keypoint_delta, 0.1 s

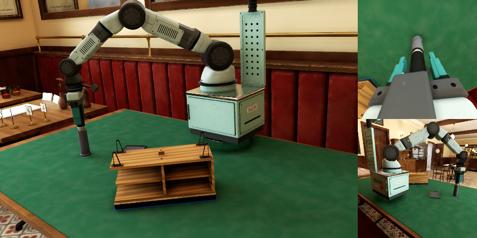R -448 413 1429, 0 100 0, -6 0 100, 56. Camera 573, -2 30 95, 100 8 0

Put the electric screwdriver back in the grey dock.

R500499500
